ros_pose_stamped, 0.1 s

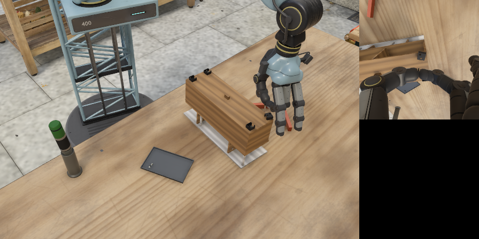R 807 332 979, -1 -10 -99, 100 0 -1, 0, tips 0 -13 158, 30 106 170, 0 9 160, -30 107 170. Base. Camera 1377 -184 1638, -65 28 -71, 39 92 0
pose: {position: {x: 0.8074, y: 0.3323, z: 0.9794}, orientation: {x: 0.706, y: 0.706, z: -0.039, w: 0.035}}
gripper: {position: 0.0000}
thumb: {thumb_x: 0.0000, thumb_y: -0.0126, thumb_z: 0.1583}
index: {index_x: 0.0303, index_y: 0.1063, index_z: 0.1700}
middle: {middle_x: 0.0000, middle_y: 0.0087, middle_z: 0.1603}
ring: {ring_x: -0.0303, ring_y: 0.1069, ring_z: 0.1699}
base: {forward: 0.0000, left: 0.0000, turn_left: 0.000}

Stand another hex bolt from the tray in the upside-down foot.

pose: {position: {x: 0.8101, y: 0.3425, z: 0.9732}, orientation: {x: 0.707, y: 0.700, z: -0.070, w: 0.076}}
thumb: {thumb_x: 0.0000, thumb_y: -0.0112, thumb_z: 0.1572}
index: {index_x: 0.0303, index_y: 0.1064, index_z: 0.1699}
middle: {middle_x: 0.0000, middle_y: 0.0044, middle_z: 0.1581}
ring: {ring_x: -0.0303, ring_y: 0.1065, ring_z: 0.1701}
base: {forward: 0.0000, left: 0.0001, turn_left: 0.000}
